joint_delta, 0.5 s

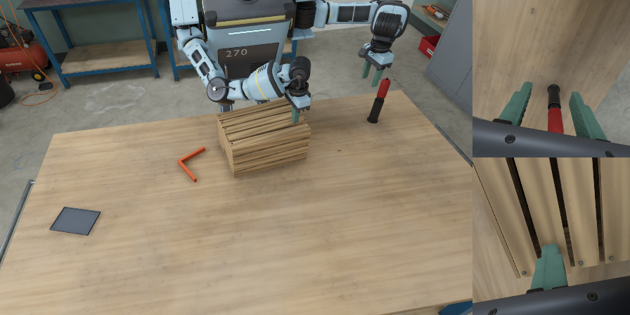R joints 86 -15 -55 75 45 -117 150, 462 118 174, 2 1 -100, -98 -17 -2, 0. L joints 111 80 -71 117 96 -104 -44, 397 420 267, 0 0 -100, -99 -16 0, 52. Torso joints 421. Base. Camera 1331 -203 931, -68 7 -73, 15 99 -4

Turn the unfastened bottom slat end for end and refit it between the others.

R487506491485497511494500 L501497500495499499499500 T499 B500500500
